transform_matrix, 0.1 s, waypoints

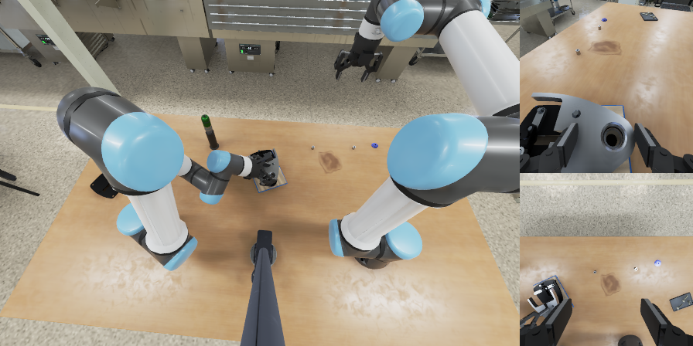R 600 -277 365, 1 1 -100, 0 -100 -1, 85. L 327 -5 86, 29 -65 -71, -91 -41 0, 72. Camera -95 5 846, 48 4 -88, 8 -100 0
right matrix: 1.000 0.000 0.006 0.600 0.000 -1.000 0.008 -0.277 0.006 -0.008 -1.000 0.365; gripper: 0.085
left matrix: 0.287 -0.914 0.287 0.327 -0.644 -0.406 -0.648 -0.005 0.709 0.001 -0.705 0.086; gripper: 0.072

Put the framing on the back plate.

right matrix: 1.000 0.000 0.006 0.600 0.000 -1.000 0.008 -0.278 0.006 -0.008 -1.000 0.365
left matrix: 0.285 -0.911 0.299 0.327 -0.644 -0.413 -0.644 -0.005 0.710 -0.009 -0.704 0.082; gripper: 0.062
